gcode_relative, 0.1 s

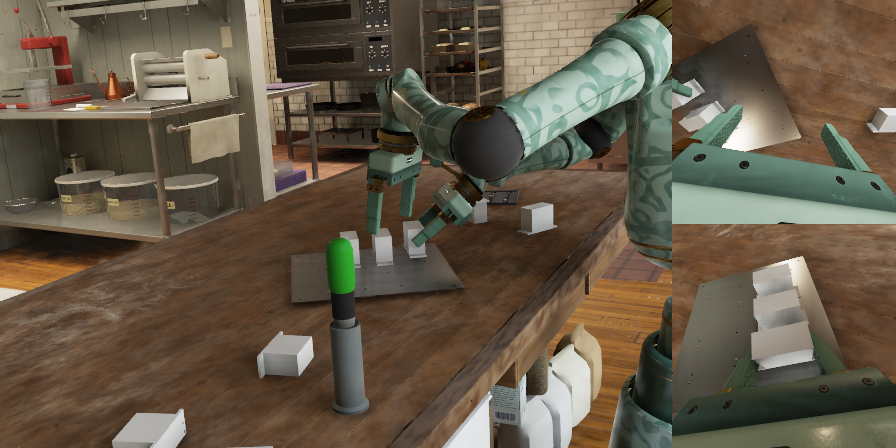R 552 63 52, 64 44 -63, 57 -82 0, 66. L 483 299 153, 17 0 -99, 0 100 0, 110. Base. Camera -122 1426 476, 52 -82 -25, -85 -52 -7

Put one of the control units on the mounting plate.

T1 G91 G1 X0.2 Y0.5 Z-1.9 A0.0 B0.0 C0.0 S55.7
